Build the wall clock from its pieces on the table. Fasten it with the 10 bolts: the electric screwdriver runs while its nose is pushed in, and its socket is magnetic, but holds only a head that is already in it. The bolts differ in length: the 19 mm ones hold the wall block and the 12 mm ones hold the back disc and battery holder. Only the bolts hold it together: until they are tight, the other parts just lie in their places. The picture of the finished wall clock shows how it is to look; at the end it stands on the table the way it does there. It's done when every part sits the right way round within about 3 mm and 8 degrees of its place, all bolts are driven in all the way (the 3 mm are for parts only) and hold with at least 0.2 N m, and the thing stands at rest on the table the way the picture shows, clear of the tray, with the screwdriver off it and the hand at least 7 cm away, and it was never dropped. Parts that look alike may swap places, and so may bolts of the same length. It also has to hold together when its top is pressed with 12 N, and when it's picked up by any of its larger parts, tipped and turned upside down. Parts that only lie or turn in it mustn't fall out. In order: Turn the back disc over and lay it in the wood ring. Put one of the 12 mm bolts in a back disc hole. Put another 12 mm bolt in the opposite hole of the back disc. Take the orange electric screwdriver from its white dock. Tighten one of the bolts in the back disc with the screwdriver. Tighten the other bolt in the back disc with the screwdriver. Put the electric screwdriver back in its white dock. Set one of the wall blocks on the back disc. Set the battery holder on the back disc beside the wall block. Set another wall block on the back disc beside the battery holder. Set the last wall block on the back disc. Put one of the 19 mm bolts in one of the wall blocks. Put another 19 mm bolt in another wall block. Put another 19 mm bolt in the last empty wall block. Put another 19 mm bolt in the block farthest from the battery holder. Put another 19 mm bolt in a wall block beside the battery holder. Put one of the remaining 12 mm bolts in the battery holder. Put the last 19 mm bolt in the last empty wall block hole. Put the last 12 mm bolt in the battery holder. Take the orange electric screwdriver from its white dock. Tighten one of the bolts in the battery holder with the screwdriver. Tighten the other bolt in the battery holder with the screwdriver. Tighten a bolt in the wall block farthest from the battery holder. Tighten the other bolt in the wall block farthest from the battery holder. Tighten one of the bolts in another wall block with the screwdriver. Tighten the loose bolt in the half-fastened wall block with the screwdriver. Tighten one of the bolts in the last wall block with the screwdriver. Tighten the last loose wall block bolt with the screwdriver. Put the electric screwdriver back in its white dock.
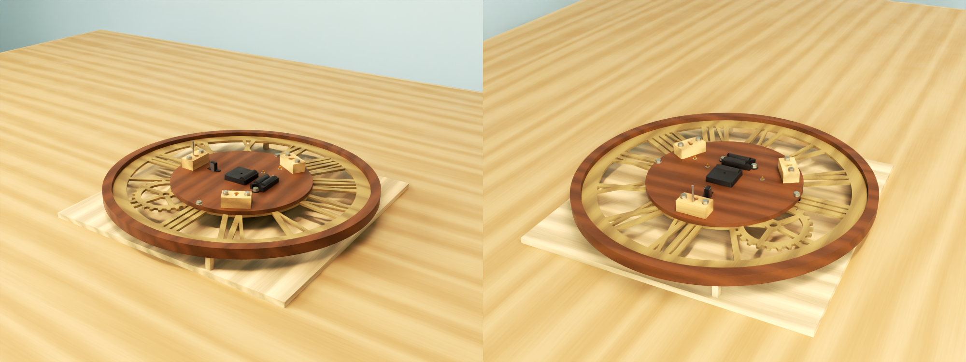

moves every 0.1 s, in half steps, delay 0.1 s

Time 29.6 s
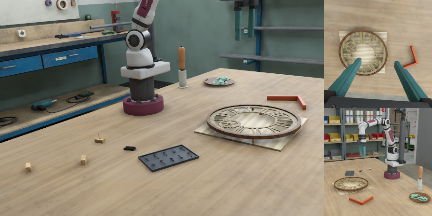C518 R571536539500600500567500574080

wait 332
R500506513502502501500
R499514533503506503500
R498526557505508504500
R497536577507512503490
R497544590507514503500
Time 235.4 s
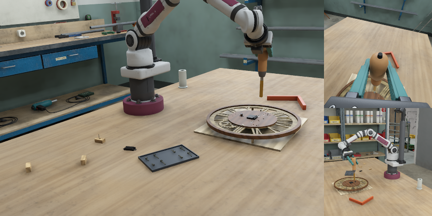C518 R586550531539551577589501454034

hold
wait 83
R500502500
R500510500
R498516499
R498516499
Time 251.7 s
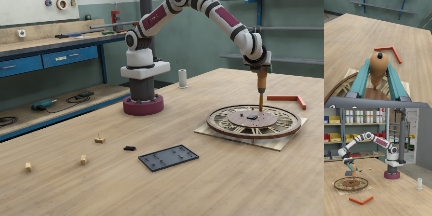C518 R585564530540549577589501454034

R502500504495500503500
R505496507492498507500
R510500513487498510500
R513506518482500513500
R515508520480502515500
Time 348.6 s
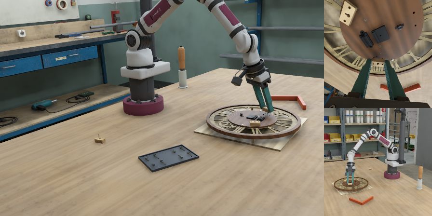C518 R586595516534593513463500593030

R503508500
R501508498
R500508500
R500510500
R500510500
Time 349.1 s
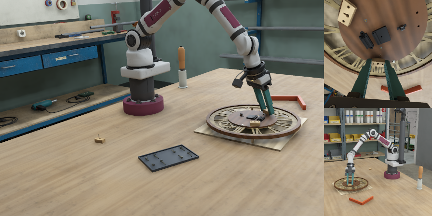C518 R586597515534593513463500593030

R500508500
hold
R500500500500500500500
hold
hold
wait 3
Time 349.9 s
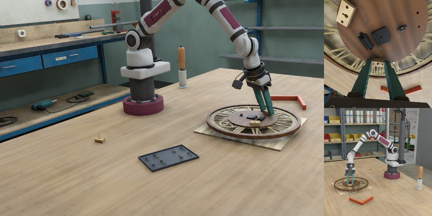C518 R586598515534593514463500593030

hold
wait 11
R500498500
R500496500
R500496500
hold
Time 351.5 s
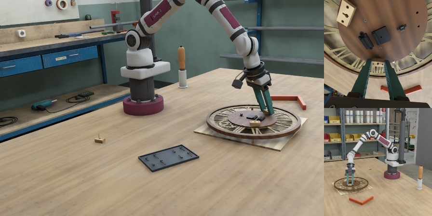C518 R586597515534593514463500593030

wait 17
R499500502
hold
hold
hold
hold
hold
hold
R500502500
R500506500
R500508500
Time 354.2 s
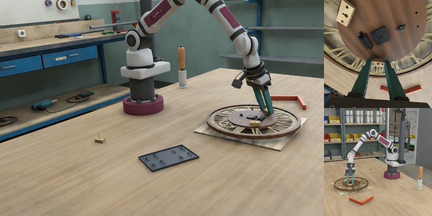C518 R586597516534593514463500593030

R500508500
hold
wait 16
R500506500500500500515
R500506500500500500508
hold
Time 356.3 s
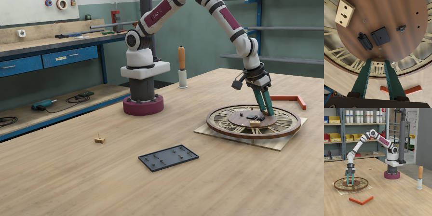C518 R586598516535593514463500593030

hold
hold
hold
hold
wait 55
R500492500
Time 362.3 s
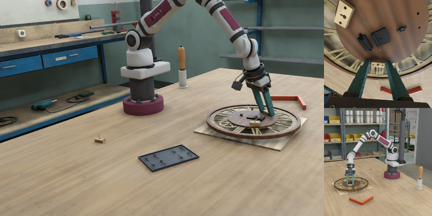C518 R586599516535593514463500593038

R500474500
R493458489493500502500
R475454467482498503500
R457458448471496505500
R448466437464496507500
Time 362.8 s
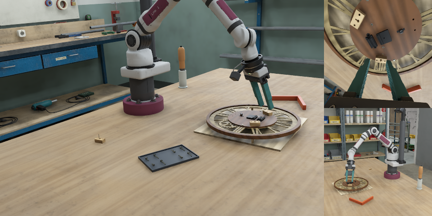C518 R583590511533594506462507592038

R440472434462496508500
R434474432461496507500
R427474431461494507500
R420476430464494507500
R416478432467494506500
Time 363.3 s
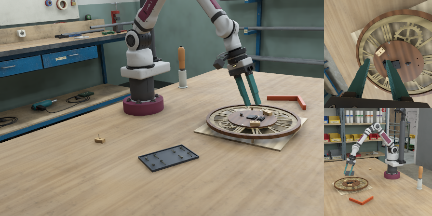C518 R566583494529593476457535583038

R420482440472494503500
R428484449476496501500
R439488461482498501500
R448488469487498500500
R453490470490498500500
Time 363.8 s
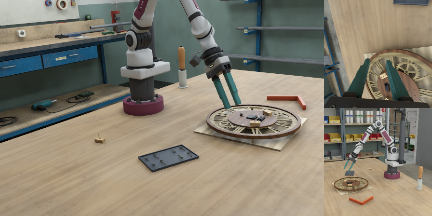C518 R548579482530586459453551572038

R451490471491498498500
R450490475491498498500
R448492476493498499500
R445492476494498498500
R436492477495498493500
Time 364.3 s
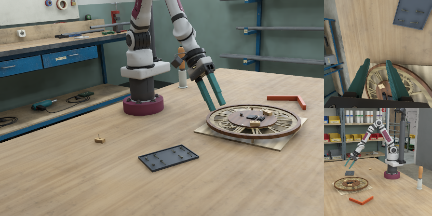C518 R535577476533582454453557567038

R425494478496498492500
R414498477499498492504
R405500480500498490500
R400502486503498490500
R400506494506498489497
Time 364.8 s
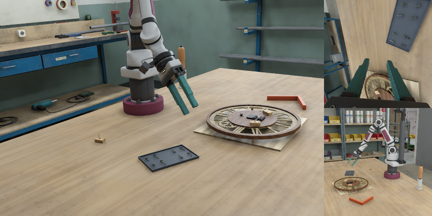C518 R514576471542578454457562565042

R399510498509496489500
R398514505513492490500
R397516512516488493500
R400518519518484497500
R406522524521482499500
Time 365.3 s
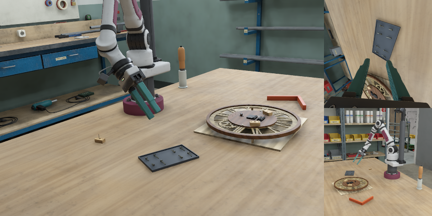C518 R487579472553577466457559568039

R409526530523478503500
R414528533525474507500
R421528534524472512500
R430528533524472514500
R437528534525472517500
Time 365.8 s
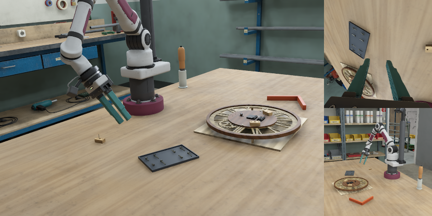C518 R465585481554584495440543568039

R442526533525474517500
R448526530525474517500
R451526529526474519500
R455528528525476520500
R460530527523478519500
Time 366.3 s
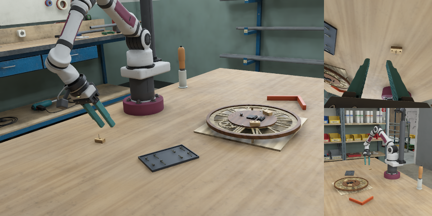C518 R450592490539588526421518558039

R466534526523478516500
R474536520520482514500
R487536510511490509500
R497530503
R500516500499498502500
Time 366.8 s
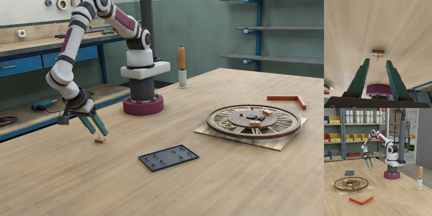C518 R443601496525586545413500548039

hold
R501500498
hold
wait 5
R500502497
R499508494502498501500
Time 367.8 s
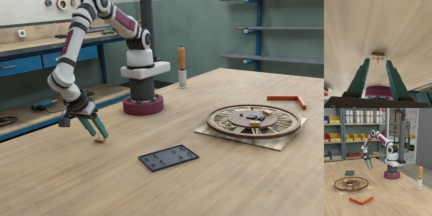C518 R443602496525586544412500548039

R501514493
R499518494
R500516497
hold
hold
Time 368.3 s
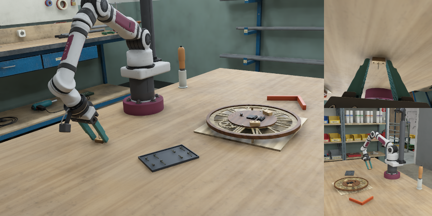C518 R443605494524586545412499547039

hold
hold
R500500500501500498461
hold
R500500500500500500500
hold
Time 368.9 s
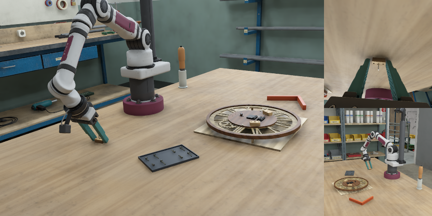C518 R443606494524586546412500547031

hold
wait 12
R501496498
R505484497497504497500
R513474493495510493500
R527472489492518491500
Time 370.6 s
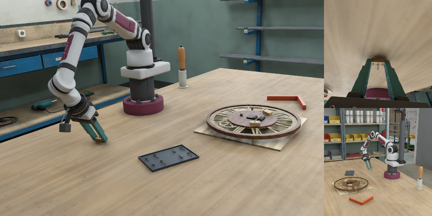C518 R444604494525586544412501548030

R538476482490526487500
R545478480488530483500
R548478479487534482500
R549480481488534483500
R550480479489534481500
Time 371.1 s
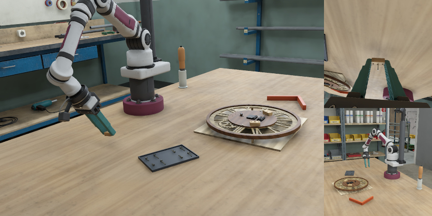C518 R453598490543586528426515566030

R552480480492534481500
R552482483495534481500
R554482484495536481500
R554482484497536482500
R555482486498536483500
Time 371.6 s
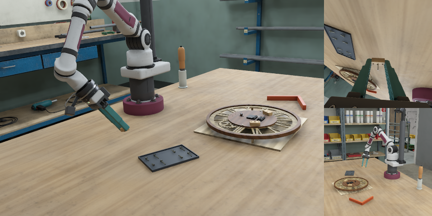C518 R467593485561579507453529583030

R557482487498536483500
R560482489501536483500
R563484492504536485500
R567486493506536487500
R571486495507536488500
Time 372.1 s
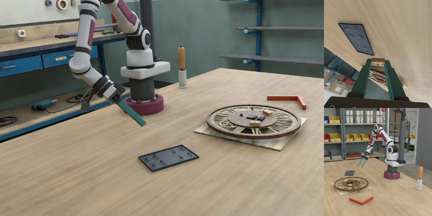C518 R482588482569570485486533593030

R578486499508536491500
R584486504508536493500
R592488510509534495500
R596490518511532499500
R595494525512528502500
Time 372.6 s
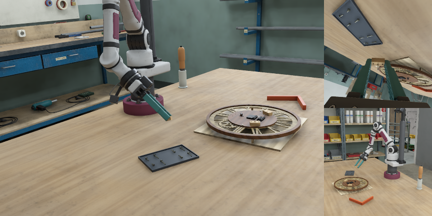C518 R502585482566568468519526595030

R593498531510524503500
R592500538509520505500
R592502546509516505500
R591504553512516504500
R590506560512514504500
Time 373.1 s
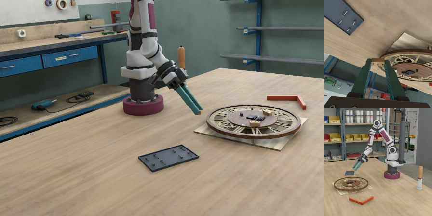C518 R526585490555574461539520590030

R585508563515514504500
R580510567516514503500
R574514570519516502500
R567520572520518501500
R560526572522518502500
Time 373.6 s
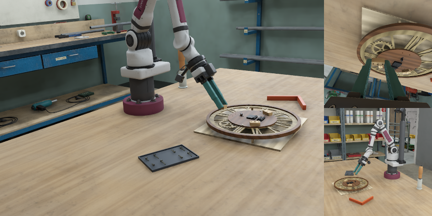C518 R547587506545581463551511585030

R550530566520514501500
R532530544514508501500
R515526523508504499500
R505516509
hold
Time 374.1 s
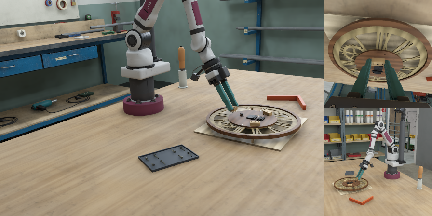C518 R557594519540586469561500579030

hold
hold
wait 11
R502506501501502498500
R503512503503502497500
R502514504503502497500
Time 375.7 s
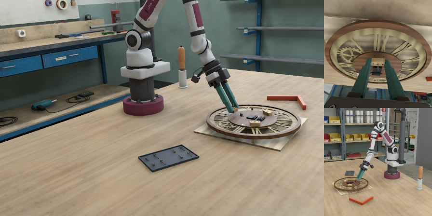C518 R558595519541586469562499579030

R500512503503502497500
R500508503
hold
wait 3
R501500498
hold
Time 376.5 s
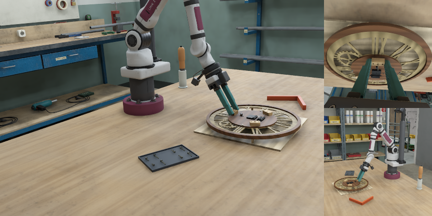C518 R558597520542586470562497578030

hold
hold
hold
hold
hold
hold
R498500499
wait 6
R500502500
R500504500
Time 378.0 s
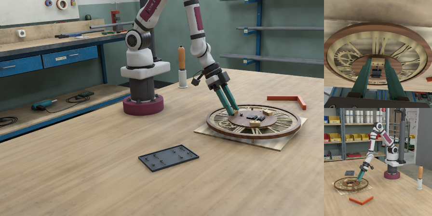C518 R558598519542586470562497578030

R500506500
hold
R500504500
R500500500
hold
hold
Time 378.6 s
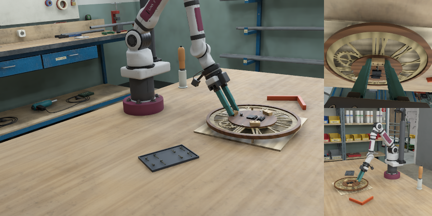C518 R558598519542586470562497578030

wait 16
R500498500
R500496500
R500496500
hold
R500498500
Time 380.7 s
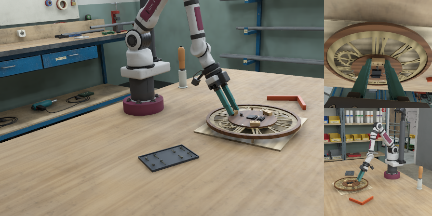C518 R558597519542586470562497578030

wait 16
R499502502500498500500
hold
hold
hold
hold
hold
hold
R500502500
R500504500
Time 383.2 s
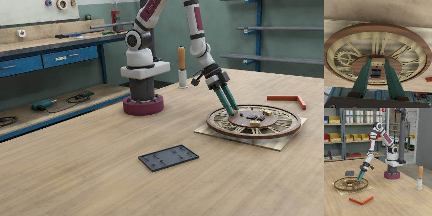C518 R558598520542586471562497579030

R500506500
hold
R500500500
hold
hold
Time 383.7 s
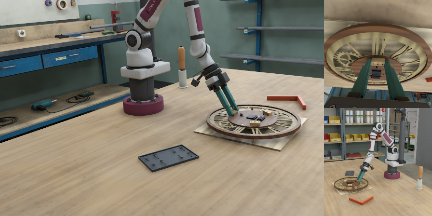C518 R558598520542586471562497579030

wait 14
R500500500500500500514
R500500500500500500507
hold
hold
hold
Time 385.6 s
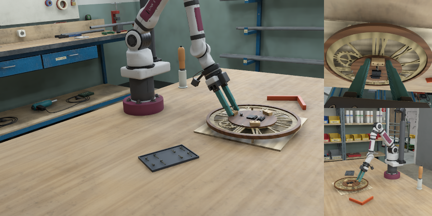C518 R558598520542586471562497579037

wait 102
R500486500
R500466500
R500450490496494499500
R499446479490486497500
R496454466483478496500
